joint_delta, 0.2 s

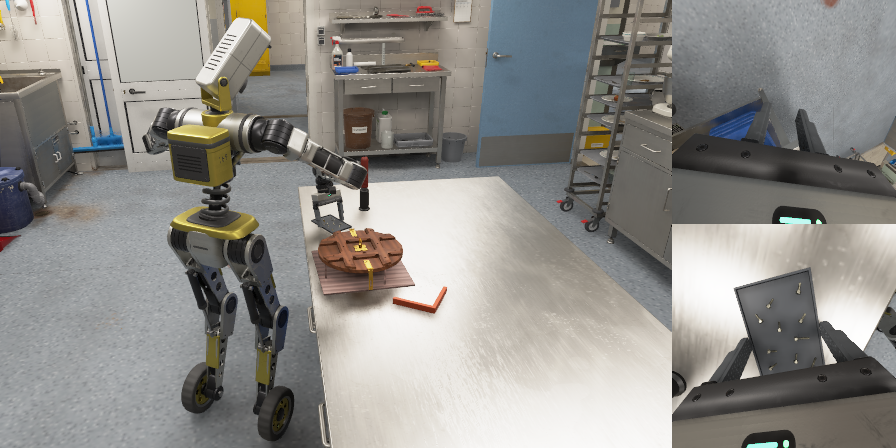R joints 46 41 -73 94 54 -94 171, 384 -238 15, -13 -23 -97, -87 49 0, 96. L joints 45 50 -49 95 -128 79 124, 526 299 134, 34 1 -94, 94 1 34, 35. Torso joints 453. Base. Camera -1412 -1104 926, 82 39 -42, 42 -91 -1

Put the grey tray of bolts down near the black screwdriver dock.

R501501500504499497503493 L499501500501500500500500 B500500500
